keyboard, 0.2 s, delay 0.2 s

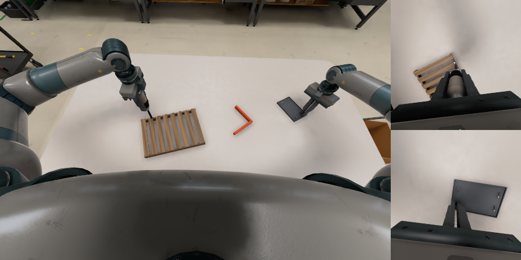R 613 691 425, 7 99 -11, -45 13 88, 7. L -239 554 386, -1 100 1, 6 -1 100, 36. Base. Camera 710, 0 91 42, 100 0 0

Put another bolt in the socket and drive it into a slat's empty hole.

R> a3 w2 z8 L> x35
